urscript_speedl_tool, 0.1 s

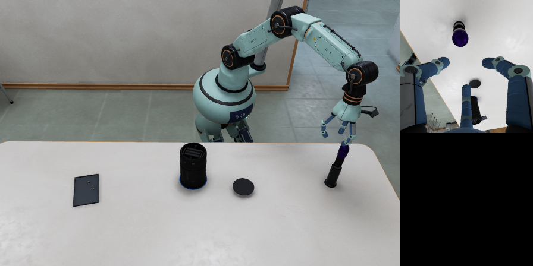R 506 847 942, -7 99 -8, -63 -11 -77, 63, tips 0 -41 146, 34 19 145, -34 20 145. Base. Camera 1109, 1 66 75, 100 -1 0

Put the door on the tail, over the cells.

speedl(in_tool([-0.092, 0.061, 0.070, -0.08, -0.08, -1.22]), a=5)
rq_move(246)
set_thumb([0.000, 0.051, -0.008])
set_index([-0.047, -0.023, -0.022])
set_middle([0.049, -0.035, -0.022])
set_base([0.000, 0.000, 0.00])
